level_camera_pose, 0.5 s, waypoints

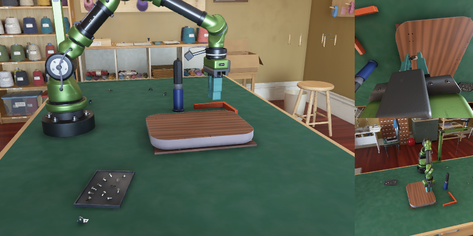R 120 264 1033, -1 100 0, 28 0 -96, 19. Camera 375, 0 32 95, 100 1 0
R530566508499600500528500404019

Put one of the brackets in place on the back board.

R536572511500600500518500402017
